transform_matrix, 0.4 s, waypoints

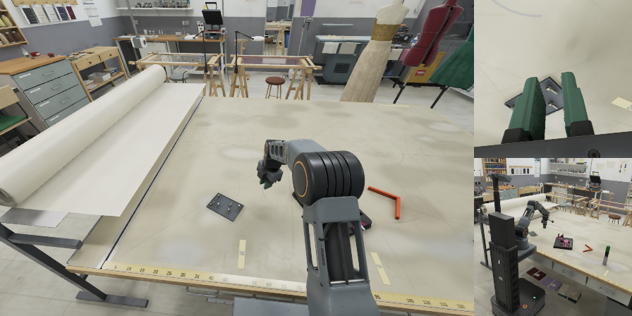R 581 100 901, 3 8 -100, -81 -58 -8, 19. Base. Camera 25 174 1502, 76 7 -64, 9 -100 0
matrix: 0.585 -0.810 0.034 0.581 -0.810 -0.581 0.081 0.100 -0.046 -0.075 -0.996 0.901; gripper: 0.019
base: 0.000 0.000 0.000

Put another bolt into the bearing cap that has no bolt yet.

matrix: 0.839 -0.539 0.070 0.563 -0.531 -0.841 -0.108 0.191 0.117 0.054 -0.992 0.860
